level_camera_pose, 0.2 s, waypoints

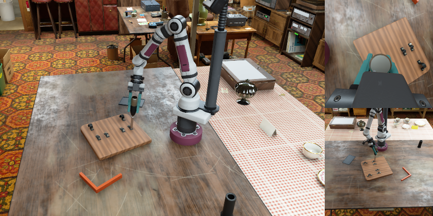R -122 780 1240, -11 89 -44, -99 -11 1, 32. Camera 932, 2 52 85, 100 -3 0
R469695560489589456401489501032

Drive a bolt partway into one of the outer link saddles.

R469695560489589455401489501000
